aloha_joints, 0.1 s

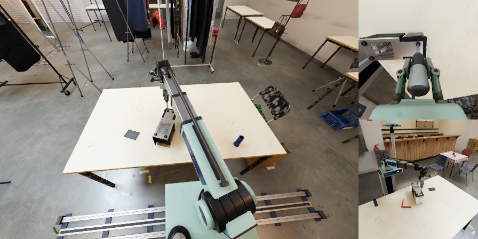R joints -16 100 135 135 0 -101 126, 738 200 1084, -1 0 -100, 94 -33 0, 34. Torso joints 694. Base. Camera 32 164 1678, 62 -6 -78, -9 -100 0
[-0.282, 1.748, 0.135, 0.135, 0.003, -1.760, 2.194, 0.35, 0.694, 0.000, 0.000, 0.000]

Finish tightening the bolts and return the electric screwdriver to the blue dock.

[-0.280, 1.766, 0.137, 0.136, 0.003, -1.777, 2.193, 0.00, 0.694, 0.000, 0.000, 0.000]
